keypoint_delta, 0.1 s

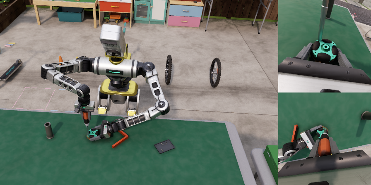R -269 1098 1117, 0 100 0, -100 0 9, 30. L -244 1272 1141, -90 44 -3, -3 0 100, 78. Base. Camera 1286, 3 62 78, 100 -5 0

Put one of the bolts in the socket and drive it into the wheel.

R500503501469500502529500497 L500500500500500490500500509
